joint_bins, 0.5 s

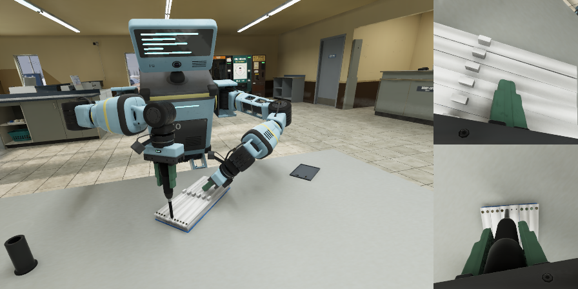R joints 124 21 -90 82 -90 92 96, 579 -100 164, 5 -4 -100, -58 -81 0, 34. L joints 113 31 -107 90 -46 60 -91, 439 45 41, -45 -57 -69, -78 63 -2, 0. Torso joints 367. Base. Camera 1173 -84 474, -92 23 -32, 25 97 -4

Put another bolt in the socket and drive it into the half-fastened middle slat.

128 128 128 128 128 128 128 1 128 128 128 128 128 128 128 0 128 128 128 128
